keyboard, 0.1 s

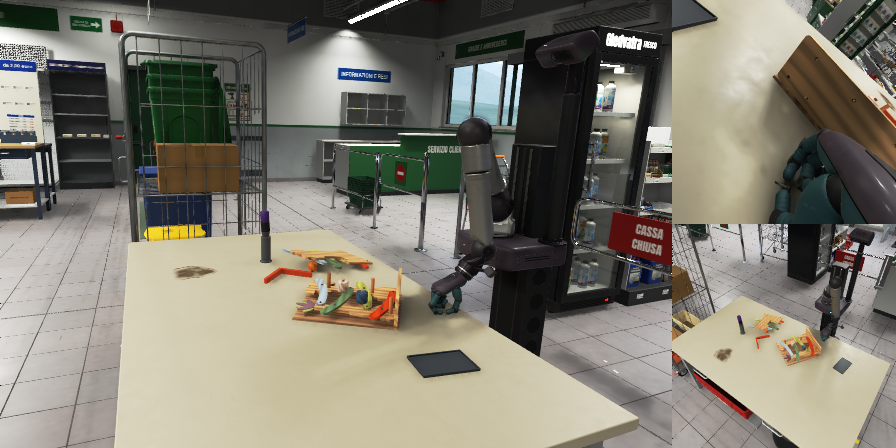R 348 578 1336, -3 100 -1, -98 -3 -19, 3, tips 17 34 106, 18 61 107, 6 43 74, -10 40 66, -21 39 60. Base. Camera 573, 1 22 98, 100 -3 0

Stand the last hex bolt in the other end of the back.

> x3 thumb 0 2 -1 index 0 -2 -1 ring 0 0 -1 little 1 0 -1
